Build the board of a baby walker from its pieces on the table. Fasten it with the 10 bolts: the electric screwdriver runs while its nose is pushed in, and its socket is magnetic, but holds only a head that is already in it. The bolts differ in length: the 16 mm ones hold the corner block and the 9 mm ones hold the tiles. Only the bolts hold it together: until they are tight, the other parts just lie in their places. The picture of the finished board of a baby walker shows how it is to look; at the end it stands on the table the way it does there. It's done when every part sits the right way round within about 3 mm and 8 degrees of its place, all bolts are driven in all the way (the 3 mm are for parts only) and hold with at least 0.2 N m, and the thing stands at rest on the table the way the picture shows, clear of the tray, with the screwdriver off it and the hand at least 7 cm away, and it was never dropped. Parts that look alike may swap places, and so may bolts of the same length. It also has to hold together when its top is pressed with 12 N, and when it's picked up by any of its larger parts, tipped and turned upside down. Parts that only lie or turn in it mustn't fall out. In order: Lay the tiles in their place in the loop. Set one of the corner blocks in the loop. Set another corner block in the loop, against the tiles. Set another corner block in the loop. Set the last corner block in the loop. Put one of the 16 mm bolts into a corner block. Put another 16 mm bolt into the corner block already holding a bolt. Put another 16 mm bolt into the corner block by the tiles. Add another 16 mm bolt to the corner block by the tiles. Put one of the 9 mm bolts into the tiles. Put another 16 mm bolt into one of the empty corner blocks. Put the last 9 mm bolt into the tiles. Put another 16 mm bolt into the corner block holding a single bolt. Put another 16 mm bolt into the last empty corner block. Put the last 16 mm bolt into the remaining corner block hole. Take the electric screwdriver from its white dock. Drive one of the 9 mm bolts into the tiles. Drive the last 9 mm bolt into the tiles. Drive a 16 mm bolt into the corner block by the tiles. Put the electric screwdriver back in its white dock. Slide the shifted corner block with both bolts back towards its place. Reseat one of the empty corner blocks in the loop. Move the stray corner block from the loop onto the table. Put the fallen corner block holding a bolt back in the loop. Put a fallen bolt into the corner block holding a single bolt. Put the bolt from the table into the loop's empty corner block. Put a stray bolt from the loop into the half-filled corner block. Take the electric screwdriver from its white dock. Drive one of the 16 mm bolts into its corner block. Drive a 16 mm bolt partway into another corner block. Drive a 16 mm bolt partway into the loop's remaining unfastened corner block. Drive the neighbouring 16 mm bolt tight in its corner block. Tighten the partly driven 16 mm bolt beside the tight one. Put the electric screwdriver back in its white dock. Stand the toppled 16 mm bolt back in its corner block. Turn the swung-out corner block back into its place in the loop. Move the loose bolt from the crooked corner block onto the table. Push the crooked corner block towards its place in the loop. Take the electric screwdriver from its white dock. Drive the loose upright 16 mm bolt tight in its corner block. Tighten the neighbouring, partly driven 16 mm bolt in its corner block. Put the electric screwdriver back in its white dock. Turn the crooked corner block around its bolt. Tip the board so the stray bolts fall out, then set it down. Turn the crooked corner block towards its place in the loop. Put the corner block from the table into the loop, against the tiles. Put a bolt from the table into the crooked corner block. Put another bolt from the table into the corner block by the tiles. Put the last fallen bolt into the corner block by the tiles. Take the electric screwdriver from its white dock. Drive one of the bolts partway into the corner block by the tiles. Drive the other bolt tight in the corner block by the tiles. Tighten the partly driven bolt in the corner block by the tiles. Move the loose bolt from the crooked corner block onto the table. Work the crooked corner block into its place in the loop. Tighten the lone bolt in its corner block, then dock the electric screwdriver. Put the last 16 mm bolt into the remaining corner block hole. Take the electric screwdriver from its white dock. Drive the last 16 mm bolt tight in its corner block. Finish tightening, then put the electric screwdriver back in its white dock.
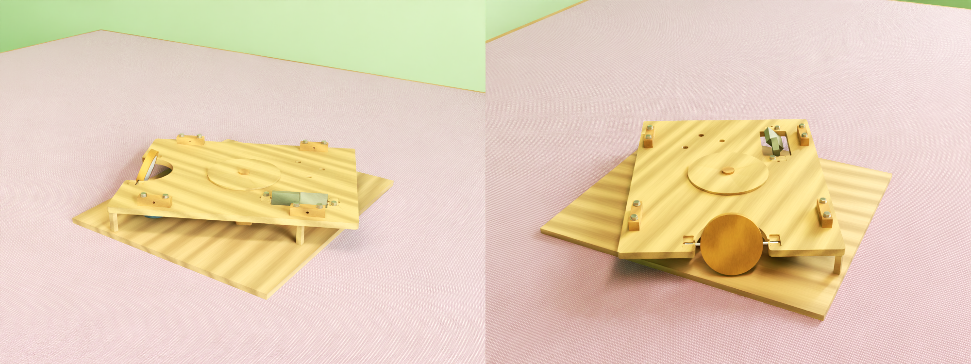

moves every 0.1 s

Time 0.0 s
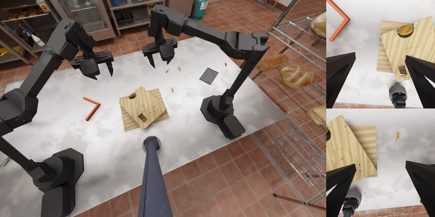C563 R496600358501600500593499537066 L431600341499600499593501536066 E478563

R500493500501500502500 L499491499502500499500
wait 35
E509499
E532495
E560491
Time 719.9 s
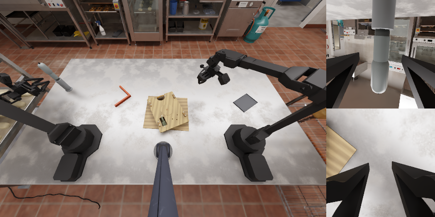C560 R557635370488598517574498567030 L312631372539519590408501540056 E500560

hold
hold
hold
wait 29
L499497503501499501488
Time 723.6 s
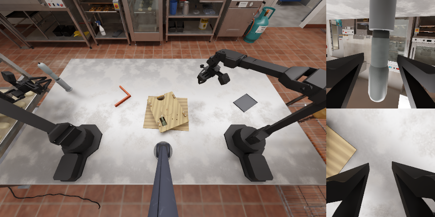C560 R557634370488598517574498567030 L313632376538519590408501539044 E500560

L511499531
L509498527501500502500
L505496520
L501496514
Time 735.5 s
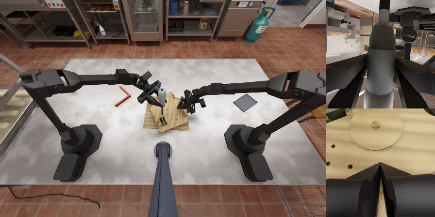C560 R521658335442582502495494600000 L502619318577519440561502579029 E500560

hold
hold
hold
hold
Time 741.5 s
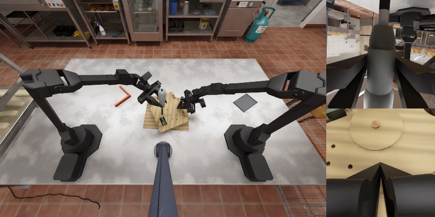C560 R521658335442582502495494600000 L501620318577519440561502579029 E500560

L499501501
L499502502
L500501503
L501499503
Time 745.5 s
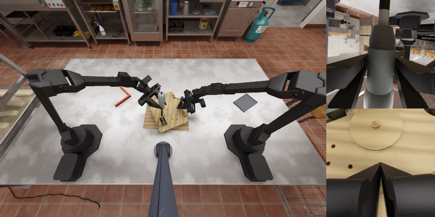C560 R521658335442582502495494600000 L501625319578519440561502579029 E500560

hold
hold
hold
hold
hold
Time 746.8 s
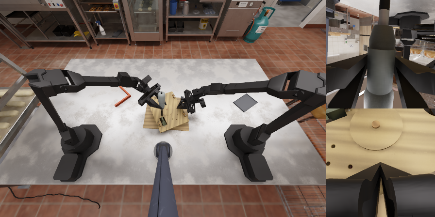C560 R521658335442582502495494600000 L501625319578519440561502579029 E500560

hold
hold
hold
hold
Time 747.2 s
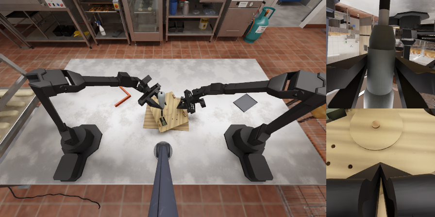C560 R521658335442582502495494600000 L501625319578519440561502579029 E500560

hold
L500494501
L500497500500500499500
L499501500500500500500
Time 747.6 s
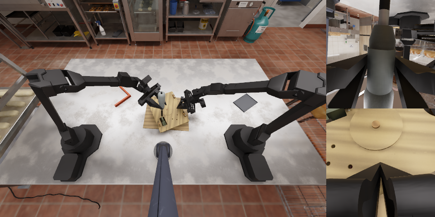C560 R521658335442582502495494600000 L501625319578519440561502579029 E500560

L499504500
L499508500501500501500
L499510500
L499511500501501502500
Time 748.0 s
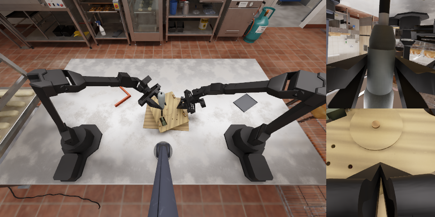C560 R521658335442582502495494600000 L501626319578519440561501579029 E500560

L499510499
L498508499
L497506499500501502500
hold
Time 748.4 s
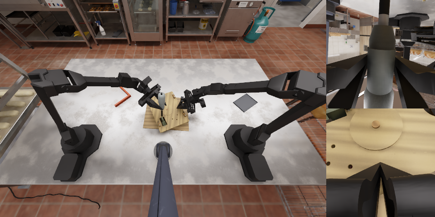C560 R521658335442582502495494600000 L501627319578519440561501579029 E500560

L498504500501501501500
L499503501
L499504501
hold
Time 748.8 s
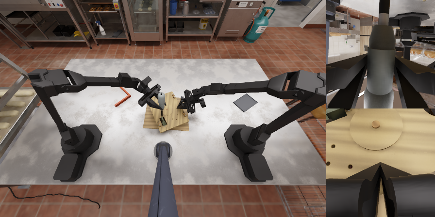C560 R521658335442582502495494600000 L501627319577519440561501579029 E500560

hold
L498505501
L498506500500501502500
L497507500
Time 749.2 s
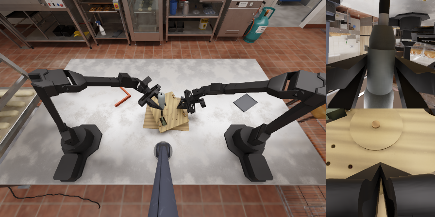C560 R521658335442582502495494600000 L501627319577519439561501579029 E500560

hold
hold
hold
hold
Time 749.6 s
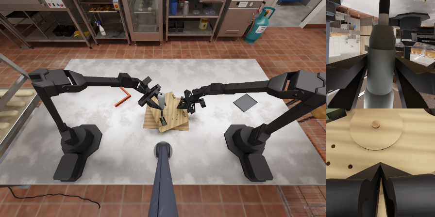C560 R521658335442582502495494600000 L501627319577519439562501579029 E500560

L497506499
hold
hold
L498507500
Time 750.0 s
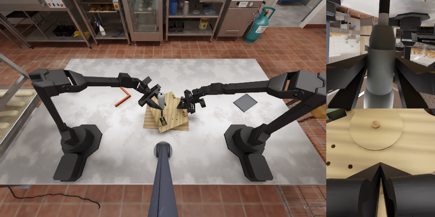C560 R521658335442582502495494600000 L501627319577519439562501579029 E500560

L498507500500500503500
hold
L498507501
L498508501
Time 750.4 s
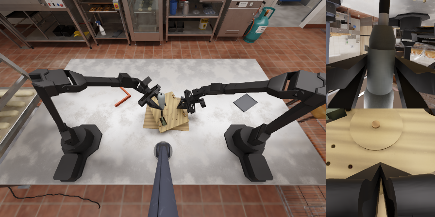C560 R521658335442582502495494600000 L501627319577519439562501579029 E500560

hold
hold
hold
hold
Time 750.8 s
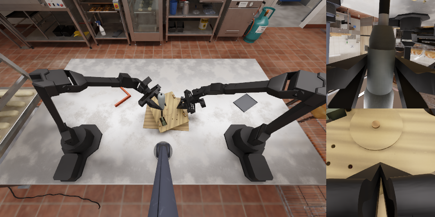C560 R521658335442582502495494600000 L501627319577519439562501579029 E500560

hold
hold
hold
hold
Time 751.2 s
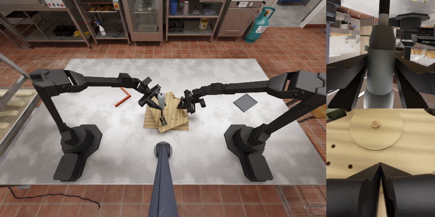C560 R521658335442582502495494600000 L501627319577519439562501579029 E500560

hold
hold
hold
hold
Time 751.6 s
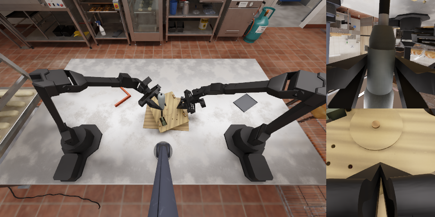C560 R521658335442582502495494600000 L501627319577519439562501579029 E500560

hold
hold
hold
hold
hold
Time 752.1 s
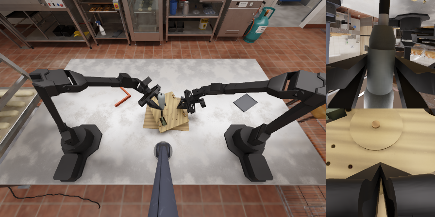C560 R521658335442582502495494600000 L501627319577519439562501579029 E500560

hold
L498505501500499502500
L499492500501500499500
L500477500502500496500
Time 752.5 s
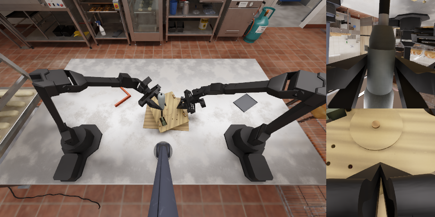C560 R521658335442582502495494600000 L501627319577519439561501579029 E500560

L501470500503501494500
L501468499503501494500
L502466500502500493500
L502462501
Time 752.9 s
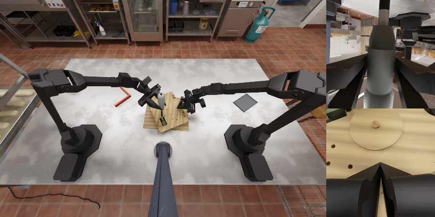C560 R521658335442582502495494600000 L501626318577519439562500578029 E500560

L502459501
L501456501
L501459500502500494500
L501465499
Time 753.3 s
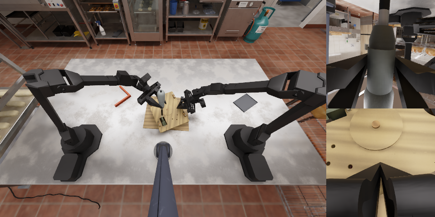C560 R521658335442582502495494600000 L501621318577518439562501579029 E500560

L502466493502500496500
L504465484502499496500
L507464471
L509466460
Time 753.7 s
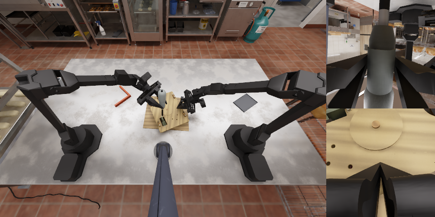C560 R521658335442582502495494600000 L502617314578519440561501579029 E500560

L509470458501500496500
L508474462
L506485474499499497500
L505498484499499498500
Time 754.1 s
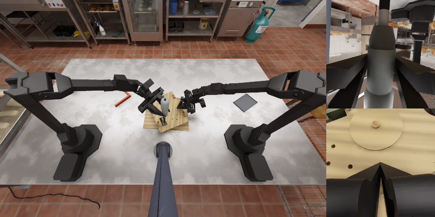C560 R521658335442582502495494600000 L505616302577519439562502578029 E500560

L503503492
L502504497500499498500
hold
hold
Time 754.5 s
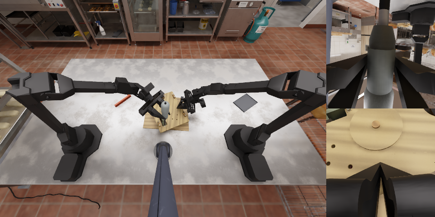C560 R521658335442582502495494600000 L505619301577519439562501579029 E500560

L502494500
hold
hold
hold
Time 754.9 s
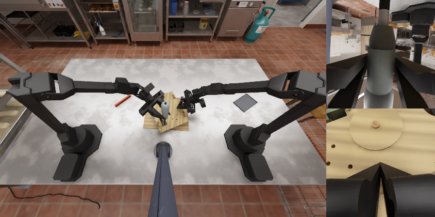C560 R521658335442582502495494600000 L505619301577519439562501579029 E500560

hold
hold
hold
hold
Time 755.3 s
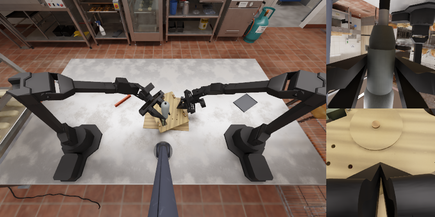C560 R521658335442582502495494600000 L505619301577519439562501579029 E500560

hold
hold
hold
hold
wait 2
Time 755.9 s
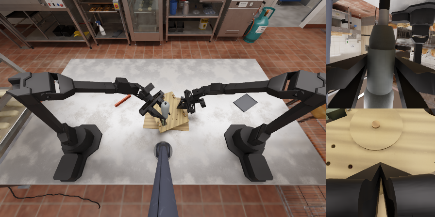C560 R521658335442582502495494600000 L505619301577519439562501579029 E500560

hold
hold
hold
hold
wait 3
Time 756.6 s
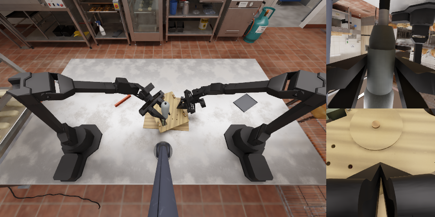C560 R521658335442582502495494600000 L505619301577519439562502579029 E500560

hold
hold
hold
hold
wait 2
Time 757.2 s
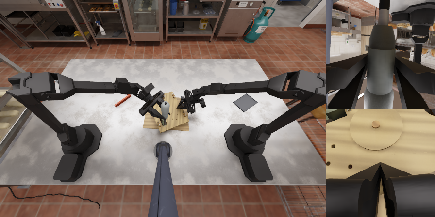C560 R521658335442582502495494600000 L505619301577519439562502579029 E500560

hold
hold
hold
hold
hold
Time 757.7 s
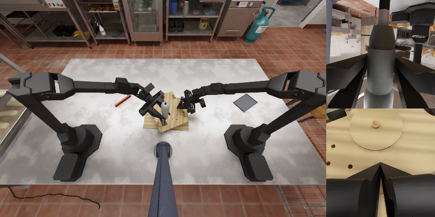C560 R521658335442582502495494600000 L505619301577519439562502579029 E500560

hold
hold
hold
hold
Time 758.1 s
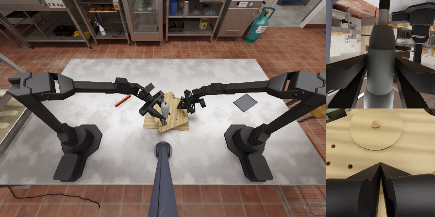C560 R521658335442582502495494600000 L505619301577519439562502579029 E500560

hold
hold
hold
hold
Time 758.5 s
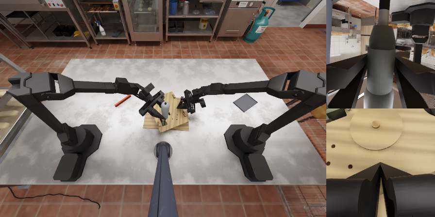C560 R521658335442582502495494600000 L505619301577519439562502579029 E500560

hold
hold
hold
hold
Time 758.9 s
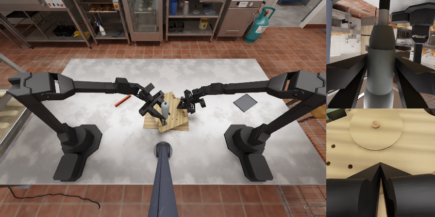C560 R521658335442582502495494600000 L505619301577519439562502579029 E500560

hold
hold
hold
hold
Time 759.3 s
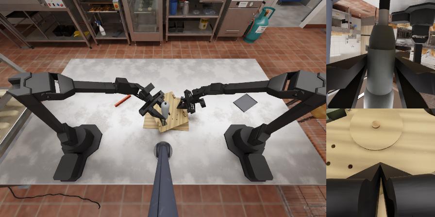C560 R521658335442582502495494600000 L505619301577519439562502579029 E500560

hold
hold
hold
hold
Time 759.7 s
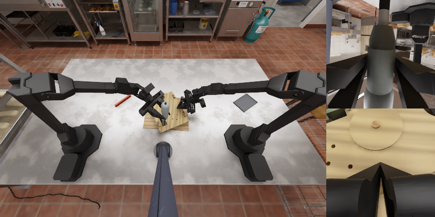C560 R521658335442582502495494600000 L505619301577519439562502579029 E500560

hold
hold
hold
hold
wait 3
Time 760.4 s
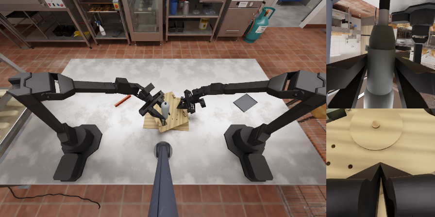C560 R521658335442582502495494600000 L505619301577519439562502579029 E500560

hold
hold
hold
hold
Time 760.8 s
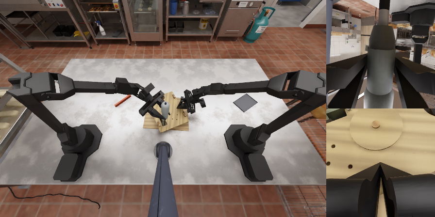C560 R521658335442582502495494600000 L505619301577519439562502579029 E500560

hold
hold
hold
hold
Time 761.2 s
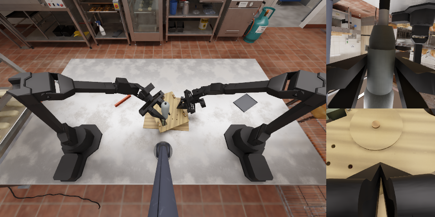C560 R521658335442582502495494600000 L505619301577519439562502579029 E500560

hold
hold
hold
L502493500
L502497500
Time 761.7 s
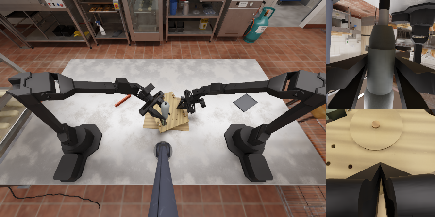C560 R521658335442582502495494600000 L505619301577519439562502579029 E500560

L502500500
L501502500
L501502500
L502501500
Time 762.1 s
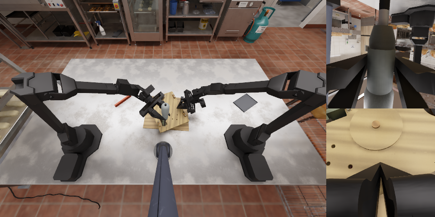C560 R521658335442582502495494600000 L505622301577519439562501579029 E500560

L502499500
L502497499
L501496499
L501495499
